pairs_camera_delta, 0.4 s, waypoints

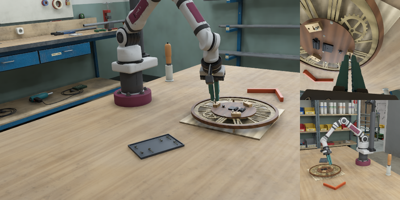R 242 -10 1113, 21 72 66, -92 -7 38, 6. Camera 428, -6 -95 -31

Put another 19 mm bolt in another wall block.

position x=+0 y=+3 z=+2 grip=-6
